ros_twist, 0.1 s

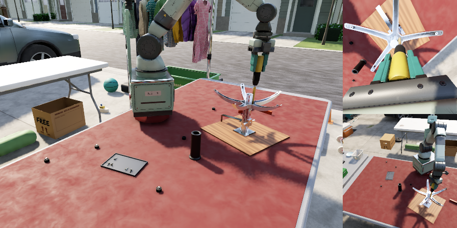R 435 -274 311, -1 0 -100, 100 0 -1, 34. Camera -134 -1239 548, 18 90 -40, 98 -19 1

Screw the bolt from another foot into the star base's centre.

twist: {linear: {x: 0.002, y: -0.001, z: -0.006}, angular: {x: 0.00, y: 0.00, z: 0.00}}
gripper: {position: 0.000}
